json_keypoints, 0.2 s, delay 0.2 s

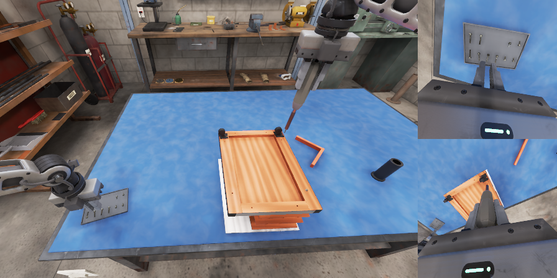R 547 -268 1146, 1 0 -100, -21 -98 0, 29. L 350 376 818, 0 0 -100, 22 -98 0, 12. Base. Head 0 45. Camera 122 0 1360, 71 0 -71, 0 -100 0
{"right": {"points": [545.9, -268.2, 1265.8, 552.0, -244.0, 1145.9, 541.4, -291.8, 1145.7]}, "left": {"points": [350.2, 376.0, 937.8, 353.8, 360.7, 817.8, 346.8, 391.6, 817.8]}, "base": [0.0, 0.0, 0.000], "head": [-0.001, 0.785]}

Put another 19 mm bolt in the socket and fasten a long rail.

{"right": {"points": [543.3, -266.5, 1243.1, 546.2, -256.9, 1123.1, 541.9, -276.5, 1123.1]}, "left": {"points": [349.9, 376.2, 937.9, 353.5, 360.9, 817.9, 346.5, 391.7, 817.9]}, "head": [-0.003, 0.785]}
